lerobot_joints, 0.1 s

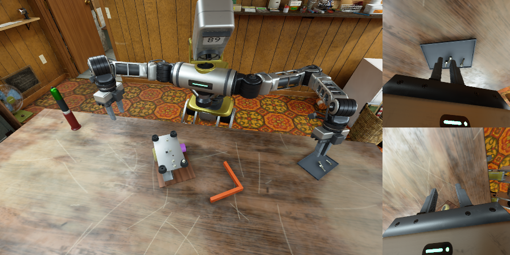R joints 106 62 -77 109 -73 112 -38, 379 -280 172, 0 0 -100, -100 0 0, 44. L joints 84 126 -78 116 -87 86 -158, 206 554 60, 15 8 -99, -51 86 -1, 18. Torso joints 225. Base. Camera 822 219 635, -69 -26 -68, -34 94 -1
{"right_j1.pos": 105.8, "right_j2.pos": 61.8, "right_j3.pos": -77.2, "right_j4.pos": 109.2, "right_j5.pos": -73.0, "right_j6.pos": 112.3, "right_j7.pos": -38.4, "right_grip.pos": 40, "left_j1.pos": 84.1, "left_j2.pos": 125.6, "left_j3.pos": -78.1, "left_j4.pos": 116.1, "left_j5.pos": -86.9, "left_j6.pos": 85.5, "left_j7.pos": -157.9, "left_grip.pos": 17, "t1.pos": 225.1, "forward.pos": 0.0, "left.pos": 0.0, "turn_left.pos": 0.0}

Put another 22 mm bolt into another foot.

{"right_j1.pos": 105.9, "right_j2.pos": 61.8, "right_j3.pos": -77.2, "right_j4.pos": 109.1, "right_j5.pos": -73.1, "right_j6.pos": 112.4, "right_j7.pos": -38.4, "right_grip.pos": 40, "left_j1.pos": 85.6, "left_j2.pos": 129.3, "left_j3.pos": -81.8, "left_j4.pos": 117.3, "left_j5.pos": -89.7, "left_j6.pos": 79.1, "left_j7.pos": -162.0, "left_grip.pos": 17, "t1.pos": 225.0, "forward.pos": -0.2, "left.pos": 0.0, "turn_left.pos": 0.0}
